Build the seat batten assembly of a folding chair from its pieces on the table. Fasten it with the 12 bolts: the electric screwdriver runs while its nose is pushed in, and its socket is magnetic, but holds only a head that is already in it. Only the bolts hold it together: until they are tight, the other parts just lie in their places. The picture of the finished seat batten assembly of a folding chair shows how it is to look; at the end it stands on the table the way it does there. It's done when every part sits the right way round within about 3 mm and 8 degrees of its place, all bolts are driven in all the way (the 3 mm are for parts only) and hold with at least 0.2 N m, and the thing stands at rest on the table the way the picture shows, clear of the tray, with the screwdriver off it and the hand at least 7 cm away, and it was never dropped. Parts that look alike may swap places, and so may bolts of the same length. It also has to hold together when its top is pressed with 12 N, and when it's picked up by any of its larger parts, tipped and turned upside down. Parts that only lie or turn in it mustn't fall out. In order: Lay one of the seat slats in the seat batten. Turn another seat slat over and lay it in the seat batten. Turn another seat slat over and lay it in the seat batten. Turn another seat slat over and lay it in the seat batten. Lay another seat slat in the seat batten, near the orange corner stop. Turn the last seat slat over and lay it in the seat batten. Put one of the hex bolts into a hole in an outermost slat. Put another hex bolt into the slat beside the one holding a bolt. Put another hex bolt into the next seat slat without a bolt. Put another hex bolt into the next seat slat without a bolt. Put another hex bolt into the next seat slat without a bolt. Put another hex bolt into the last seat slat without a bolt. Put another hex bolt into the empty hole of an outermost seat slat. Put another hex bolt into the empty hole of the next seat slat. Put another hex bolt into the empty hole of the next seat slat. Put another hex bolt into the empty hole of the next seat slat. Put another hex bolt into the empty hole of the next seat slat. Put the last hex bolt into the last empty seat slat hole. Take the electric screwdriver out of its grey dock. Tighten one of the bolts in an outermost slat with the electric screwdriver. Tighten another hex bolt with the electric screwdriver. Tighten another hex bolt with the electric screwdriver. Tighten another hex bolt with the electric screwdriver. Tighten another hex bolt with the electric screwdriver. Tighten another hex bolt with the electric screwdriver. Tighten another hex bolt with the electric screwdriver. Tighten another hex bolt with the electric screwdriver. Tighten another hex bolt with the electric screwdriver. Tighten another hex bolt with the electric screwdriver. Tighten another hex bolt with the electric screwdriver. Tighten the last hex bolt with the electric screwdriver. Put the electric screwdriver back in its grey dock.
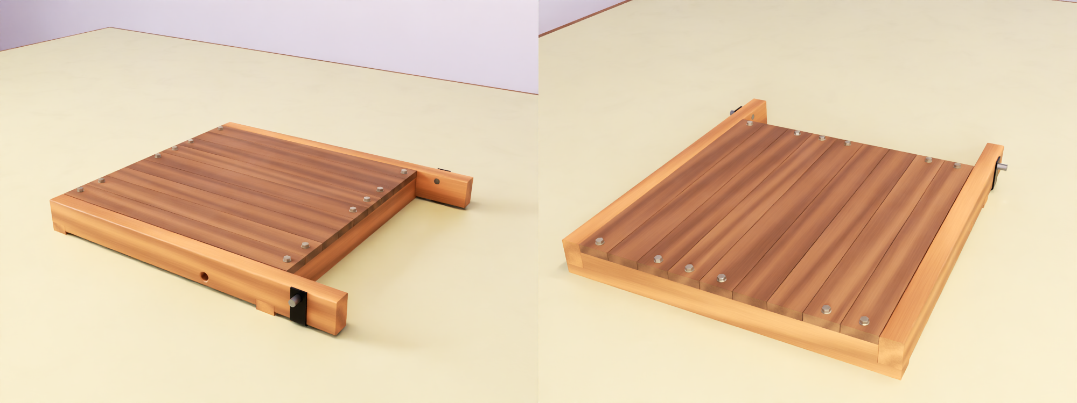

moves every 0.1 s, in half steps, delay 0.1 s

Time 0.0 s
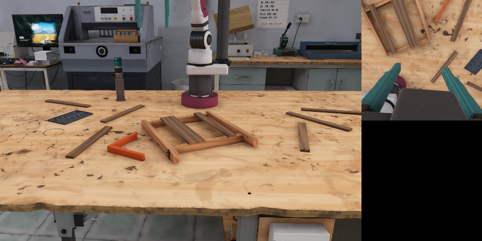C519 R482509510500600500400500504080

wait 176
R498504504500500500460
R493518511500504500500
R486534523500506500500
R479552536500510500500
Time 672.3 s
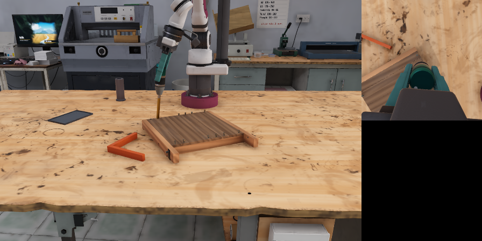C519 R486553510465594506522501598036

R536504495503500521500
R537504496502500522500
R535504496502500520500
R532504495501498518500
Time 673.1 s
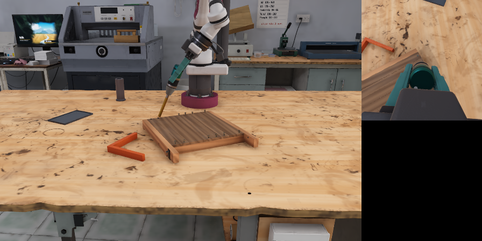C519 R497553509441580509520504598036

R497478514499500482500
R500476519499500475500
R504482526496500470500
R509492530495500468500
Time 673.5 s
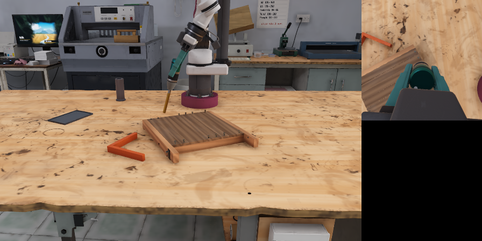C519 R497548512455589508521502598036

R510498529496500470500
R508500525498502473500
R507500519499502479500
R505500513499500487500
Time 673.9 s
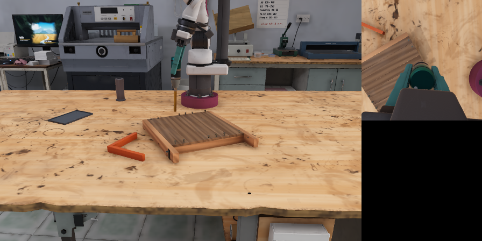C519 R499548518475597505522500598036

R502498508499500494500
hold
hold
hold
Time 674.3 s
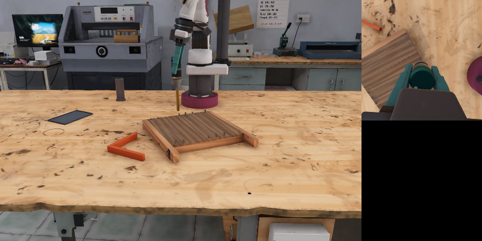C519 R499548519479598504522500598036

hold
hold
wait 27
R504502500
R507504500
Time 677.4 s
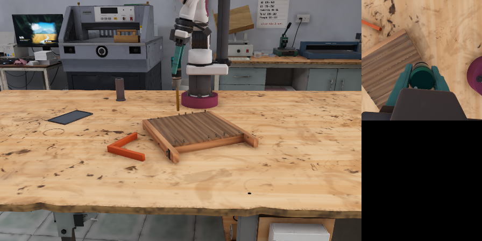C519 R499548519479598504522500598036

R504506500
R502508499
R500508500
R500508500
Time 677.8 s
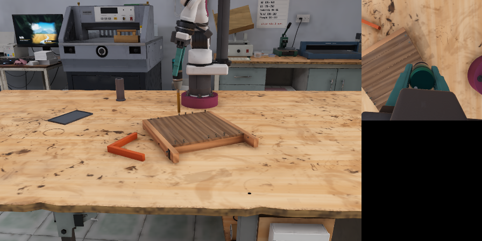C519 R500550519479598505522500598036

R500506500
R500506500
R500508500
R500508500
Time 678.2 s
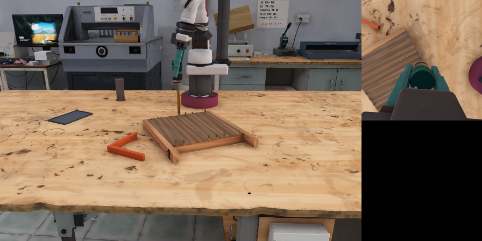C519 R500552519479598504522500598036

R501508502
R501508502
R500508500
R500508500
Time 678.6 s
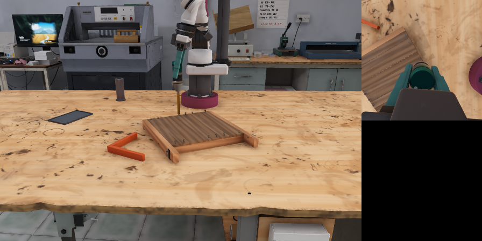C519 R500552519479598505522500598036

hold
hold
hold
R500506500
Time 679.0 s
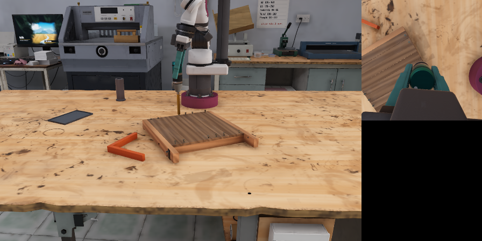C519 R500553519479598505522500598036

hold
hold
R501506502
hold
